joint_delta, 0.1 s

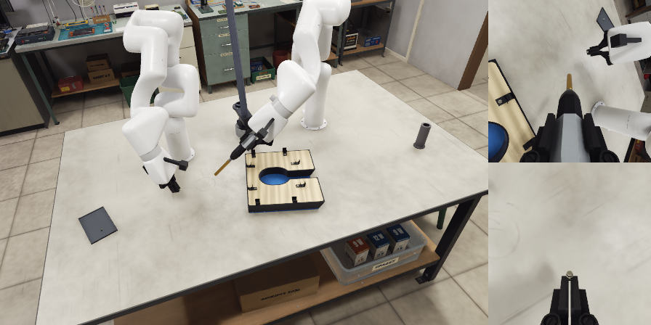R joints -33 -22 11 164 37 41 -109, 351 -394 96, 18 28 -94, 85 -53 0, 2. L joints 40 3 1 120 56 47 -30, 397 -111 251, -14 -69 -71, -51 -56 65, 29. Camera 1276 -384 923, -74 21 -64, 32 95 -6

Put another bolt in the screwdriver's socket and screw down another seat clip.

R555516502488535523444498 L504509506499515485486472
